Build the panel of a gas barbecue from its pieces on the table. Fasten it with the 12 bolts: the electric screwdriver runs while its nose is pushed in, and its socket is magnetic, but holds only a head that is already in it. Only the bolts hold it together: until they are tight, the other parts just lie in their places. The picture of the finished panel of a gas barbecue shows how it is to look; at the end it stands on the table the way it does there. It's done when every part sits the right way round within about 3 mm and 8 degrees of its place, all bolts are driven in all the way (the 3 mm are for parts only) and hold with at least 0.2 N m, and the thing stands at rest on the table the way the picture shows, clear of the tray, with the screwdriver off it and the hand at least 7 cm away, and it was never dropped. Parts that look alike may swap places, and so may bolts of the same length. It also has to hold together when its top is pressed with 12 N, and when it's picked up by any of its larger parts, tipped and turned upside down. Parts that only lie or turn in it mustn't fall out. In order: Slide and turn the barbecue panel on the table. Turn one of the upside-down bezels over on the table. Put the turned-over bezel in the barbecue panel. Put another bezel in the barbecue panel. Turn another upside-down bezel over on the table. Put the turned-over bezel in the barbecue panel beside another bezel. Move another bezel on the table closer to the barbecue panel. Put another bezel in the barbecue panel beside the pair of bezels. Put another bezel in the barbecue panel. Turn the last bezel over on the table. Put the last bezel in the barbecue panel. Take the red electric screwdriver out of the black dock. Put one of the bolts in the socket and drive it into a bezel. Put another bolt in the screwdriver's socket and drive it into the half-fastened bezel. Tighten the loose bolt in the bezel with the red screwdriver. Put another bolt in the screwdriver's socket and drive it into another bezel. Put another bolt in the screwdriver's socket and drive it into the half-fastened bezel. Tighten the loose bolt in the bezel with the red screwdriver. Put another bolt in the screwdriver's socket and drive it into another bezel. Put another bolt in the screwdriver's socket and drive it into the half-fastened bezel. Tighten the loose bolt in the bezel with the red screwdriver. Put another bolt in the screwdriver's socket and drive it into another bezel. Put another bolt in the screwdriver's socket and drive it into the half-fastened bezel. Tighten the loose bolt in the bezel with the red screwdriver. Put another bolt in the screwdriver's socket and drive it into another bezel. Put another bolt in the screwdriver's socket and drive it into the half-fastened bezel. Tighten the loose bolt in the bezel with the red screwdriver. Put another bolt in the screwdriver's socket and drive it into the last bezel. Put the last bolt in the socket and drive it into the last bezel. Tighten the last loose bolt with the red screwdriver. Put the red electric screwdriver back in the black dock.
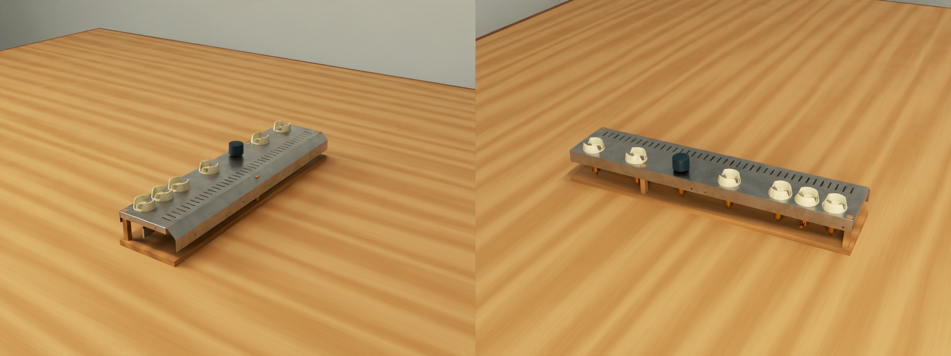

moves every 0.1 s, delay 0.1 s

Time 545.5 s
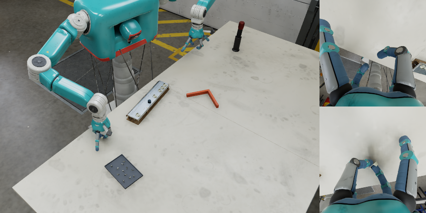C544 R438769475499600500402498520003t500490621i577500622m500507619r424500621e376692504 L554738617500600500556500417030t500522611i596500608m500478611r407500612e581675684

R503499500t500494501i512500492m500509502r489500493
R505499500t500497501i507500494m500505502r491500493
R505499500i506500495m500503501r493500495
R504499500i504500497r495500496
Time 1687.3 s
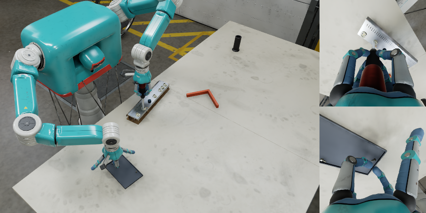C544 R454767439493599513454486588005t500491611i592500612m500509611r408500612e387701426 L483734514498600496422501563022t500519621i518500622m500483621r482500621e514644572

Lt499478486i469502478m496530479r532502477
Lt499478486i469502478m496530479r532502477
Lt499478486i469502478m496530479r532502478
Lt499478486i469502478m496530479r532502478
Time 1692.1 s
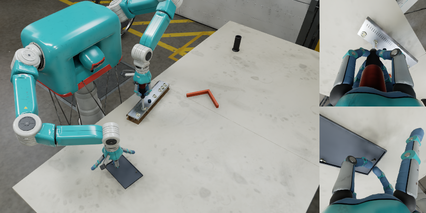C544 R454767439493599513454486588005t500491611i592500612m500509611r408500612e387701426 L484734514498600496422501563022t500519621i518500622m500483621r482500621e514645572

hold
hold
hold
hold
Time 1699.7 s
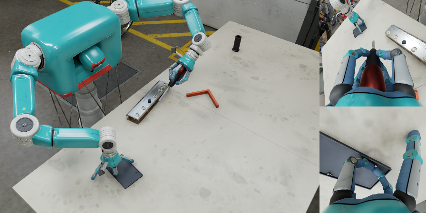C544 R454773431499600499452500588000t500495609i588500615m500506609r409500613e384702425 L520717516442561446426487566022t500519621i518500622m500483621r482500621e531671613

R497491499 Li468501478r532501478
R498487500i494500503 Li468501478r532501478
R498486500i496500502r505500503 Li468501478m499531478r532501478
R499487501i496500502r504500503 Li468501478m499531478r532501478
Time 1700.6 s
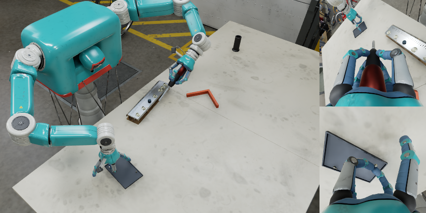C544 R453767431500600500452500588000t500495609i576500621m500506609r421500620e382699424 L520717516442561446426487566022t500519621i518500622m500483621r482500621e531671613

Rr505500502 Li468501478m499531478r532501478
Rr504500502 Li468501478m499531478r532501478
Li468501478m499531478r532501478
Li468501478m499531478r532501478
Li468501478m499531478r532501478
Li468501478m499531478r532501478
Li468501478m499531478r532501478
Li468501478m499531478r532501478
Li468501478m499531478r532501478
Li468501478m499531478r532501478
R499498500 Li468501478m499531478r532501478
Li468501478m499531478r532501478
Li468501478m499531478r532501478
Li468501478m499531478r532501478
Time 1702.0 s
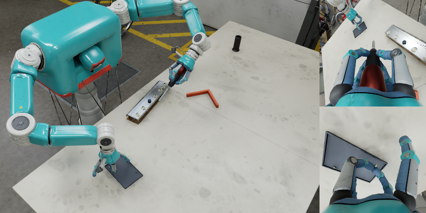C544 R453767430500600500452500588000t500495609i576500621m500506609r425500622e382699424 L520717516442561447426487566022t500519621i518500622m500483621r482500621e531671613

Li468501478m499531478r532501478
Li468501478m499531478r532501478
Li468501478m499531478r532501478
Li468501478m499531478r532501478
Li468501478m499531478r532501478
Li468501478m499531478r532501478
Li468501478m499531478r532501478
Li468501478m499531478r532501478
Li468501478m499531478r532501478
Li468501478m499531478r532501478
Li468501478m499531478r532501478
Li468501478m499531478r532501478
Li468501478m499531478r532501478
Li468501478m499531478r532501478
Li468501478m499531478r532501478
Li468501478m499531478r532501478
Li468501478m499531478r532501478
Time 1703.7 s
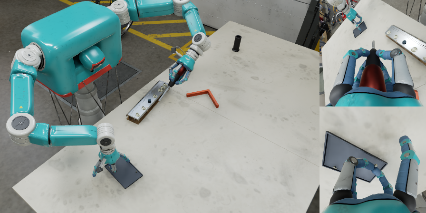C544 R453767430500600500452500588000t500495609i576500621m500506609r425500622e382699424 L520717516442561447426487566022t500519621i518500622m500483621r482500621e531671613

Li468501478m499531478r532501478
Li468501478m499531478r532501478
Li468501478m499531478r532501478
Li468501478m499531478r532501478
Rm500489491 Li468501478m499531478r532501478
Li468501478m499531478r532501478
Li468501478m499531478r532501478
Li468501478m499531478r532501478
Lt500478486i468501478m499531478r532501477
R500498502500498500500 Li468501478m499531478r532501477
R502496505501494499500 Li468501478m499531478r532501478
R505494509501488497500 Li468501478m499531478r532501478
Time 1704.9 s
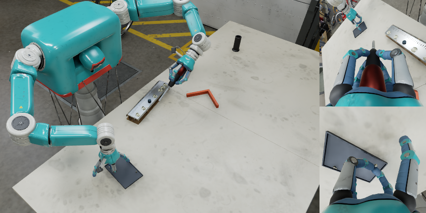C544 R453767431500600500451500587000t500495609i576500621m500506609r425500622e382699424 L520717516442561447426487566022t500519621i518500622m500483621r482500621e531671613

R508491515501480496500 Li468501478m499531478r532501478
R510489521501473494500 Li468501478m499531478r532501478
R512488525501468493500 L500497502i468501478m499531478r532501478
R513488526501465492500 Li468501478m499531478r532501478
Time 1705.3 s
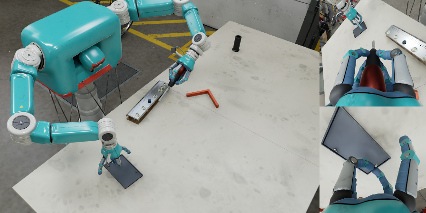C544 R457764437505600503429502570000t500495609i576500621m500506609r425500622e383698424 L520717516442561447426487566022t500519621i518500622m500483621r482500621e531671613

R513489527500463491500 Li468501478m499531478r532501478
R513490527499463490500 Li468501478m499531478r532501478
R512490527498464490500 Li468501478m499531478r532501478
R511490526497464489500 Li468501478m499531478r532501478
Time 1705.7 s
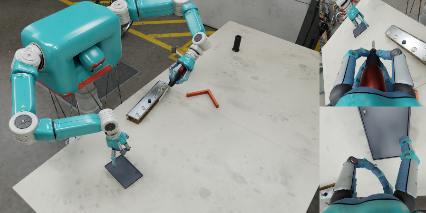C544 R463759448515598508403513523000t500495609i576500621m500506609r425500622e385698425 L520717516442561447426487566022t500519621i518500622m500483621r482500621e531671613

R511491526496464489500 L500498501i468501478m499531478r532501478
R511492525494464488500 L500497501i468501478m499531478r532501478
R511493524494465488500 Li468501478m499531478r532501477
R511494523493465488500 L500498501i468501478m499531478r532501477
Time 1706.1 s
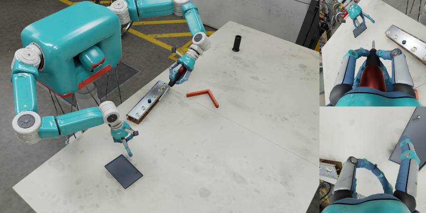C544 R469756460526596514410529468000t500495609i576500621m500506609r425500622e388698426 L521717516442561447426487566022t500519621i518500622m500483621r482500621e531671613

R512495523492465487500 L500498501i468501478m499531478r532501478
R513495524491466486500e509499503 Li468501478m499531478r532501478
R513496523490467486500 Li468501478m499531478r532501477
R513496522490467485500 L499498502i468501478m499531478r532501477
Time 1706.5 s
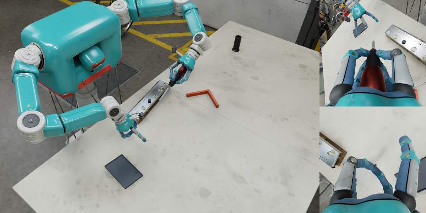C544 R474754470536592519445537425000t500495609i576500621m500506609r425500622e391698427 L521717516442561447426487566022t500519621i518500622m500483621r482500621e531671613

R514497522489467485500 L500498502i468501478m499531478r532501477
R515497522487467485500 Li468501478m499531478r532501477
R516498522486468484500 Li468501478m499531478r532501477
R515500520487470484500 Li468501478m499531478r532501477
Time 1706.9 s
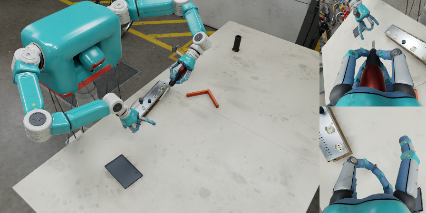C544 R481753480545586524497528404000t500495609i576500621m500506609r425500622e396698429 L521717516442561447426487566022t500519621i518500622m500483621r482500621e531670613

R513500518488474485500 Li468501478m499531478r532501477
R511500516489479488500 Li468501478m499531478r532501477
R508499510492485492500 L498501500i468501478m499531478r532501477
R504499506495491495500 L495506497i468501478m499531478r532501477
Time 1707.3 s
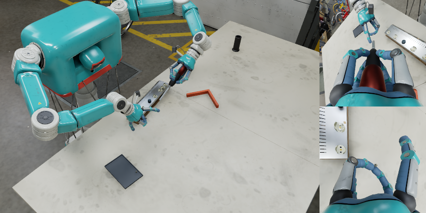C544 R488754488553580528539506408000t500495609i576500621m500506609r425500622e401699431 L521717516442562447426487566022t500519621i518500622m500483621r482500621e531670613

L489513491i468501478m499531478r532501477
L484516487i468501478m498531478r532501477
L482517486i468501478m498531478r532501477
L484515488i469501478m498531478r532501477
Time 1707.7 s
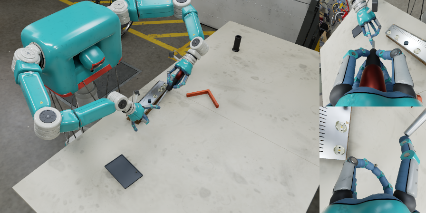C544 R489754489554579529547500412000t500495609i575500622m500506609r425500622e402699432 L517722513442561447426487566022t500519621i518500622m500483621r482500621e531673610

L489509492i469501478m498531478r532501477
L494504496i469501478m498531478r532501477
L497500499i469501478m498531478r532501477
Li469501478m498531478r532501477
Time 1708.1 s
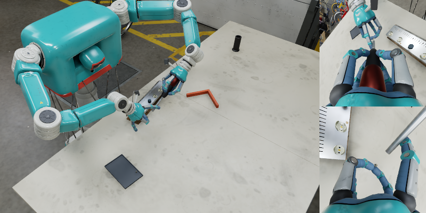C544 R489754489554579529546501411000t500495609i575500622m500506609r425500622e402699432 L512728509442562447426487566022t500519621i518500622m500483621r482500621e531676606

Li469501478m498531478r532501477
Li469501478m498531478r532501477
Li469501478m498531478r532501477
Li469501478m498531478r532501477
Li469501478m498531478r532501477
Li469501478m498531478r532501477
Li469501478m498531478r532501477
Li469501478m498531478r532501477
Li469501478m498531478r532501477
Li469501478m498531478r532501477
Li469501478m498531478r532501477
Li469501478m498531478r532501477
Li469501478m498531478r532501477
Li469501478m498531478r532501477
Li469501478m498531478r532501477
Li469501478m498531478r532501477
Li469501478m498531478r532501477
Li469501478m498531478r532501477
Li469501478m498531478r532501477
Li469501478m498531478r532501477
Li469501478m498531478r532501477
Li469501478m498531478r532501477
Li469501478m498531478r532501477
Li469501478m498531478r532501477
Li469501478m498531478r532501477
Li469501478m498531478r532501477
Li469501478m498531478r532501477
Li469501478m498531478r532501477
Li469501478m498531478r532501477
Li469501478m498531478r532501477
Li469501478m498531478r532501477
Li469501478m498531478r532501477
Li469501478m498531478r532501477
Li469501478m498531478r532501477
Li469501478m498531478r532501477
Li469501478m498531478r532501477
Li469501478m498531478r532501477
Li469501478m498531478r532501477
Li469501478m498531478r532501477
Li469501478m498531478r532501477
Li469501478m498531478r532501477
Li469501478m498531478r532501477
Li469501478m498531478r532501477
Li469501478m498531478r532501477
Li469501478m498531478r532501477
Li469501478m498531478r532501477
Li469501478m498531478r532501477
Li469501478m498531478r532501477
Li469501478m498531478r532501477
Li469501478m498531478r532501477
Li469501478m498531478r532501477
Li469501478m498531478r532501477
Li469501478m498531478r532501477
Li469501478m498531478r532501477
Li469501478m498531478r532501477
Li469501478m498531478r532501477
Li469501478m498531478r532501477
Li469501478m498531478r532501477
Li469501478m498531478r532501477
Li469501478m498531478r532501477
Li469501478m498531478r532501477
Li469501478m498531478r532501477
Li469501478m498531478r532501477
Li469501478m498531478r532501477
Li469501478m498531478r532501477
L499498500i469501478m498531478r532501477
L497500498i469501479m498531478r532501477
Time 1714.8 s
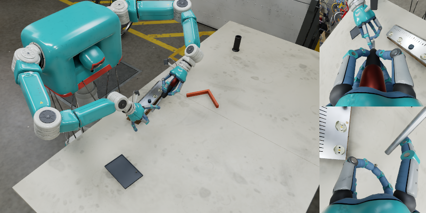C544 R489754489554579529546501411000t500495609i576500621m500506609r425500622e402699432 L512728509442562447426487566022t500519621i518500622m500483621r482500621e531676606

L495502496i469501479m498531478r532501477
L492504495i469501478m498531478r532501477
L491505494i469501478m498531478r532501477
Rt500506496 L492504495i469501478m498531478r532501477
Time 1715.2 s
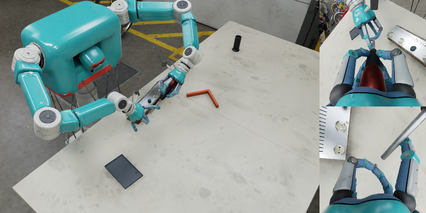C544 R489754489554579529546501411000t500495609i576500621m500506609r425500622e402699432 L510730507442562447426487566022t500519621i518500622m500483621r482500621e531677605

L494503497i469501479m498531478r532501477
R499497501 L497501499i469501479m498531478r532501477
Li469501479m498531478r532501477
R500498500t500506495 Li469501478m498531478r532501477
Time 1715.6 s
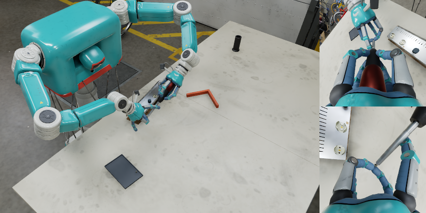C544 R489753489554579529546501411000t500495610i576500621m500506609r425500622e402699432 L508731505442562447426487566022t500519621i518500622m500483621r482500621e531678603

Li469501478m498531478r532501477
Li469501479m497531478r532501477
Li469501479m497531478r532501477
Li469501479m497531478r532501477
Li469501479m497531478r532501477
Li469501479m497531478r532501477
Li469501479m497531478r532501477
Li469501479m497531478r532501477
Li469501479m497531478r532501477
Li469501479m497531478r532501477
Li469501478m497531478r532501476
Li469501478m497531478r532501476
Li469501479m497531478r532501477
Li469501479m497531478r532501477
L498498500i469501479m497531478r532501477
L497498499i469501478m497531478r532501476
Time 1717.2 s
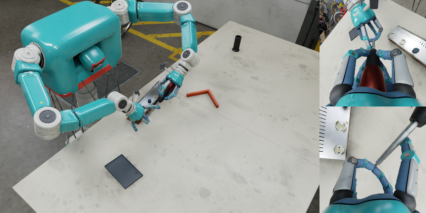C544 R489753489554579529546501411000t500495610i576500621m500506609r425500622e402699432 L508731505442561446426487566022t500519621i518500622m500483621r482500621e531678603

L496500498i469501478m497531478r532501476
L496502497i469501479m497531479r532501477
L496502497i469501479m497531478r532501477
L496501498i469501479m497531478r532501477
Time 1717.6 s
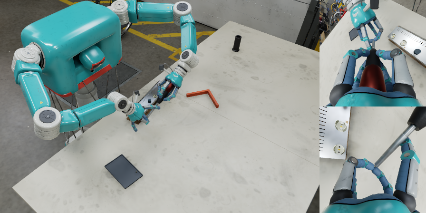C544 R489754489554579528546501411000t500495610i576500621m500506609r425500622e402699432 L507732504442562447426488566022t500519621i518500622m500483621r482500621e531679602

L497501498i469501479m497531478r532501477
L498500498i469501479m497531479r532501477
L498500498509490508500i469501479m497531479r532501477
R500496503 L498499498520477518500i469501479m497531479r532501477e499486494
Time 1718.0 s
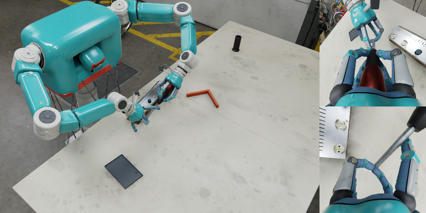C544 R489754489554580528546501411000t500495610i576500621m500506609r425500622e402699432 L507733503442561447425485564022t500519621i518500622m500483621r482500621e531679601

L498499499527469524500i469501479m497531478r532501477
L498499499529467526500i469501479m497531478r532501477
L498499499529467526500i469501479m497531478r532501477
L499498499529467525500i469501479m497531478r533501477e496479490
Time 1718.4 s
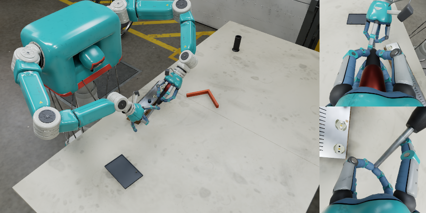C544 R489754488554579528546501411000t500495609i576500621m500506609r425500622e402699432 L507733503444563446421440513022t500519621i517500622m500483622r482500621e531673599

Re503499500 L499498499521476518500i469501479m497531478r533501477
Rt500505496 L499498499508489508500i469501479m497531478r533501477
Li469501479m497531478r533501477
Li469501479m497531478r533501477
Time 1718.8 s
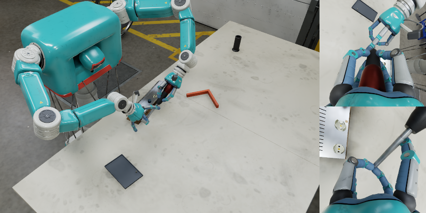C544 R489754489554579528546501411000t500495609i576500621m500506610r425500622e402698432 L507733503445564447437426477022t500519621i517500622m500483622r482500621e529667596

Li469501479m497531478r533501477
Rm500488490 Li469501479m497531478r533501477
Li469501479m497531478r533501477
L499498499495503496500i469501479m497531478r533501477
L499498499487513489500i469501479m497531478r533501477
L499498499485516487500i469501479m497531478r533501477
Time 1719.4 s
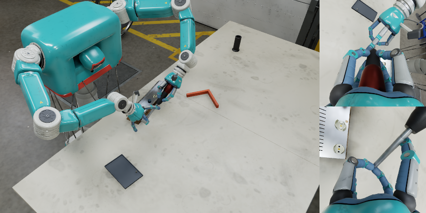C544 R489754488554579528546500411000t500495609i576500621m500506610r425500622e402699432 L506733503445564447435427480022t500519621i517500622m500483622r482500621e529667597

L500498499490509492500i469501479m497531478r533501477
Li469501479m497531478r533501477
Li469501479m497531478r533501477
Li469501479m497531478r533501476
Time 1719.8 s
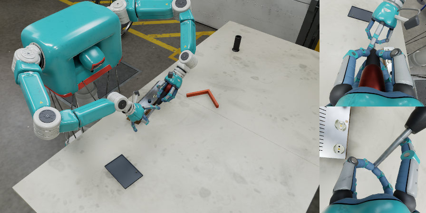C544 R489754489554579528546500411000t500495609i576500621m500506610r425500622e402699432 L506733503444564447425434501022t500519621i517500622m500483622r482500621e530670598

Li469501479m497531478r533501476
Li469501479m497531478r533501476
R500498503t500504497m500490492 Li469501479m497531478r533501477
Rt500502499m500496497 Li469501479m497531478r533501476
Rt500499500m500501500 Li469501479m497531478r533501476
Rt500498500m500502500 Li469501479m497531478r533501476
Rt500496500m500503500 Li469501479m497531478r533501476
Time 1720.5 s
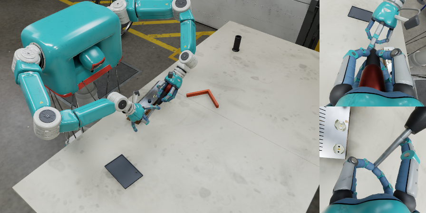C544 R489754489554579528546500411000t500495609i576500621m500507610r425500622e402699432 L507733503444564447425434500022t500519621i517500622m500483622r482500621e530670598

Li469501479m497531478r533501476
Rt500497500i502500499m500502500r499500499 L499497500i469501479m497531478r533501476
Li469501479m497531478r533501476
Li469501479m497531478r533501476
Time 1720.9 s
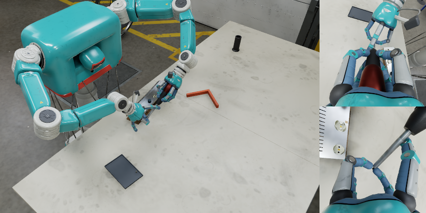C544 R489754489554579529546501411006t500491609i576500621m500510610r425500622e402699432 L506733503444563446425434501022t500519621i518500622m500483622r482500621e530670598

Rr499500500 L500497501i469501479m497531478r533501476
L502496502i469501479m497531478r533501476
L505493505i469501479m497531478r533501476
L508489508i469501479m497531478r533501476
Rm500499500 L510486509i469501479m497531478r533501476
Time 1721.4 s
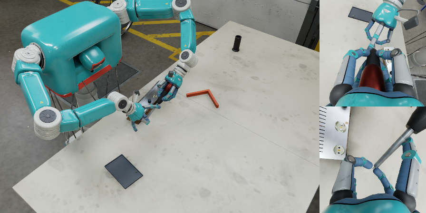C544 R489753489554579529546501411007t500490609i578500620m500511610r423500621e403699432 L507732504444563446425434501022t500519621i518500622m500483622r482500621e530670599

Ri499500501 L511485509t499479487i469501479m497531478r533501476
L507489506i469501479m497531478r533501476
Ri498500501 Li469501479m497531478r533501476
Li469501479m497531478r533501476
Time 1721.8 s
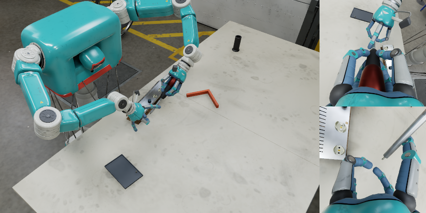C544 R489753489554579529546501411007t500490609i579500620m500510610r423500621e403699432 L511728507444563446425434501022t500519621i517500622m500483622r482500621e530668603

Ri497500501 Li469501479m497531478r533501476
Ri497500501 Li469501479m497531478r533501476
Li469501479m497531478r533501476
Ri498500501 Li469501479m497531478r533501476
Li469501479m497531478r533501476
Li469501479m497531478r533501476
Li469501479m497531478r533501476
Li469501479m497531478r533501476
Li469501479m497531478r533501476
Ri498500501 Li469501479m497531478r533501476
Li469501479m497531478r533501476
Li469501479m497531478r533501476
Li469501479m497531478r533501476
Li469501479m497531478r533501476
Li469501479m497531478r533501476
Ri498500501 Li469501479m497531478r533501476
Li469501479m497531478r533501476
Li469501479m497531478r533501476
Li469501479m497531478r533501476
Li469501479m497531478r533501476
Li469501479m497531478r533501476
Ri499500501 Li469501479m497531478r533501476
Li469501479m497531478r533501476
Lt499479487i469501479m497531478r533501476
Lt499479487i469501479m497531478r533501476
Lt499479487i469501479m497531478r533501476
Lt499479487i469501479m497531478r533501476
Lt499479487i469501479m497531478r533501476
Lt499479487i469501479m497531478r533501476
Lt499479487i469501479m497531478r533501476
Lt499479487i469501479m497531478r533501476
Lt499479487i469501479m497531478r533501476
Lt499479487i469501479m497531478r533501476
Lt499479487i469501479m497531478r533501476
Ri499500500 Lt499479487i469501479m497531478r533501476
Lt499479487i469501479m497531478r533501476
Ri498500500 Lt499479487i469501479m497531478r533501476
Lt499479487i469501479m497531478r533501476
Lt499479487i469501479m497531478r533501476
Lt499479487i469501479m497531478r533501476
Ri498500501 Lt499479487i469501479m497531478r533501476
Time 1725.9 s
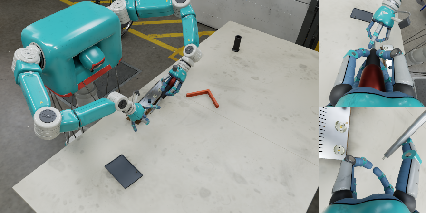C544 R489753489554579529546501411006t500490609i576500621m500510610r423500621e403699432 L511727507444563446425434501022t500519621i517500622m500483622r482500621e530667603

Ri499500501 Lt499479487i469501479m497531478r533501476
Lt499479487i469501479m497531478r533501476
Lt499479487i469501479m497531478r533501476
Ri499500501 Lt499479487i469501479m497531478r533501476
Lt499479487i469501479m497531478r533501476
Lt499479487i469501479m496531478r533501476
Lt499479487i469501479m496531478r533501476
Lt499479487i469501479m496531478r533501476
Lt499479487i469501479m496531478r533501476
Lt499479487i469501479m496531478r533501476
Lt499479487i469501479m496531478r533501476
Lt499479487i469501479m496531478r533501476
Lt499479487i469501479m496531478r533501476
Lt499479487i469501479m496531478r533501476
Lt499479487i469501479m496531478r533501476
Ri499500500 Lt499479487i469501479m496531478r533501476
Lt499479487i469501479m496531478r533501476
Lt499479487i469501479m496531478r533501476
Lt499479487i469501479m496531478r533501476
Lt499479487i469501479m496531478r533501476
Lt499479487i469501479m496531478r533501476
Lt499479487i469501479m496531478r533501476
Lt499479487i469501479m496531478r533501476
Lt499479487i469501479m496531478r533501476
Lt499479487i469501479m496531478r533501476
Lt499479487i469501479m496531478r533501476
Lt499479487i469501479m496531478r533501476
Lt499479487i469501479m496531478r533501476
Lt499479487i470501479m496531478r533501476
Lt499479487i470501479m496531478r533501476
Lt499479487i470501479m496531478r533501476
Ri499500501 Lt499479487i470501479m496531478r533501476
Lt499479487i470501479m496531478r533501476
Lt499479487i470501479m496531477r533501475
Lt499479487i470501479m496531477r533501475
Lt499479487i470501479m496531477r533501475
Lt499479487i470501479m496531478r533501476
Lt499479487i470501479m496531478r533501475
Lt499479487i470501479m496531477r533501475
Lt499479487i470501479m496531477r533501475
Lt499479487i470501479m496531477r533501475
Lt499479487i470501479m496531478r533501475
Lt499479487i470501479m496531478r533501475
Ri498500500 Lt499479487i470501479m496531477r533501475
Lt499479487i470501479m496531477r533501475
Lt499479487i470501479m496531477r533501475
Lt499479487i470501479m496531478r533501475
Ri498500501 L500498501t499479487i470501479m496531478r533501475
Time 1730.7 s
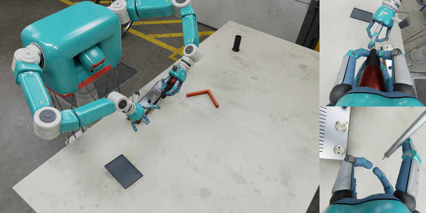C544 R489754489554579529546501411006t500490609i576500621m500510610r423500621e403699432 L511727507444563446425434501022t500519621i518500622m500483622r482500621e530667603

Lt499479487i470501479m496531477r533501475
Lt499479487i470501479m496531477r533501475
Lt499479487i470501479m496531477r533501475
Ri499500501 Lt499479487i470501479m496531478r533501475
Lt499479487i470501479m496531478r533501475
Lt499479487i470501479m496531477r533501475
Ri500500501 Lt499479487i470501479m496531477r533501475
Lt499479487i470501479m496531477r533501475
Ri499500500 Lt499479487i470501479m496531477r533501475
Ri500500499 Lt499479487i470501479m496531477r533501475
Lt499479487i470501479m496531477r533501475
Ri499500500 Lt499479487i470501479m496531478r533501475
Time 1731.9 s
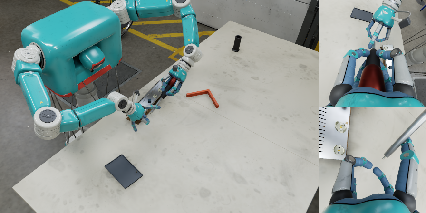C544 R489753489554579529546501411006t500490609i577500621m500510610r423500621e403699432 L512727507444563446425434501022t500519621i518500622m500483622r482500621e530668603

Lt499479487i470501479m496531478r533501475
Lt499479487i470501479m496531477r533501475
Lt499479487i470501479m496531477r533501475
Lt499479487i470501479m496531477r533501475
Lt499479487i470501479m496531477r533501475
Lt499479487i470501479m496531477r533501475
Lt499479487i470501479m496531477r533501475
Ri499500501 Lt499479487i470501479m496531477r533501475
Lt499479487i470501479m496531477r533501475
Ri500500501 Lt499479487i470501479m496531477r533501475
Lt499479487i470501479m496531477r533501475
Lt499479487i470501479m496531477r533501475
Lt499479487i470501479m496531477r534501475
Lt499479487i470501479m496531477r534501475
Ri498500500 Lt499479487i470501479m496531477r534501475
Lt499479487i470501479m496531477r533501475
Ri499500500 Lt499479487i470501479m496531477r533501475
Lt499479487i470501479m496531477r534501475
Lt499479487i470501479m496531477r534501475
Lt499479487i470501479m496531477r534501475
Lt499479487i470501479m496531477r533501475
Lt499479487i470501479m496531477r533501475
L500496501t499479487i470501479m496531477r534501475
L502494503t499479487i470501479m496531477r534501475
R498498500 L502491505500501497500t499479487i470501479m496531477r534501475
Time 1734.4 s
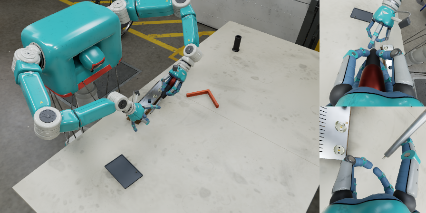C544 R489754489554579529546501411006t500490609i577500621m500510610r423500621e403699432 L512727508444563446425434501022t500519621i518500622m500483622r482500621e530667603

R495496498 L499489506500503494500t499479487i470501479m496531477r534501475
R490494494499500501500 L493488504501505489500t499479487i470501479m496531477r534501475
R485491490499501502500 L485488502502508485500t499479487i470501479m496531477r533501475e493472493
R478487485498501504500t500499501i509500495m500501500r491500495 L478489500502511482500t499479487i470501479m496531477r533501475
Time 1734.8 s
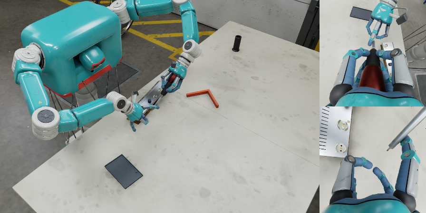C544 R487753488553580528546501411006t500490609i577500621m500510610r423500621e401698431 L511724509448569449419441504022t500519621i518500622m500483622r482500621e529662604

R470485482497502507500i514500492m500501501r488500493 L472492497503514480500t499479487i470501479m496531477r533501475
R464483481497503509500t500499502i514500492r485500490 L470494495504515479500t499479487i470501479m496531477r533501475
R461483480497503511500t500499501i511500492m500501501r489500492 L470496494505516480500t499479487i470501479m496531477r533501475
R460484479496503512500i507500495r492500494 L470498494506516481500t499479487i470501479m496531477r533501475e477469464
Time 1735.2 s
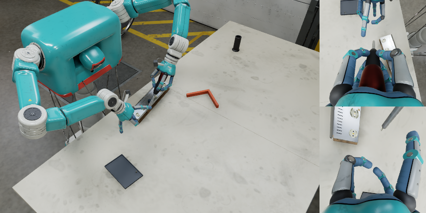C544 R475747480546585524543502410008t500489610i589500614m500511611r413500615e392690425 L501721508462584462408466519022t500519621i518500622m500483622r482500621e524649596

R459485478496503512500r495500496 L470500494507517481500t499479487i470501479m496531477r533501475
R458487478496504512500i503500497 L470501493508517482500t499479487i470501479m496531477r533501475
R459489479496504512500m500501500 L470503493509517483500t499479487i470501479m496531477r533501475
R461491480495504512500 L472504494509517485500t499479487i470501479m496531477r533501475
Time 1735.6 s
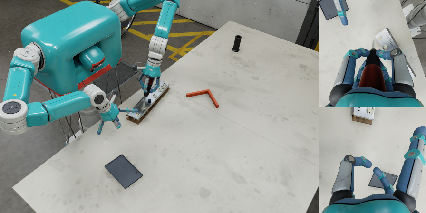C544 R456741470532593517538504408009t500488611i595500610m500511611r405500609e380680422 L488722506480596479409490541022t500519621i518500622m500483622r482500621e513637579

R460491480495504511500e475481499 L475504494508515487500t499479487i470501479m496531477r533501475
R459493479495504511500 L480503495506512491500t499479487i470501479m496531477r533501475e476497474
R459495479495504511500e474486501 L487501497504508494500t499479487i470501479m496531477r533501475
R462497481495503511500 L493501500503504497500t499479487i470501479m496531477r533501475e492503492
